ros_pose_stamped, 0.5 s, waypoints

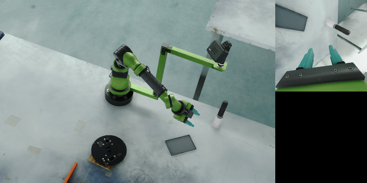R 175 467 1005, -37 56 -74, -85 12 52, 51. Camera 1297 494 2383, -64 -19 -75, -37 92 9
pose: {position: {x: 0.1745, y: 0.4670, z: 1.0050}, orientation: {x: -0.555, y: 0.748, z: 0.362, w: 0.020}}
gripper: {position: 0.0512}

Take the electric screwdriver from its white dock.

pose: {position: {x: 0.0789, y: 0.5370, z: 1.0006}, orientation: {x: -0.762, y: 0.554, z: 0.330, w: 0.058}}
gripper: {position: 0.0542}
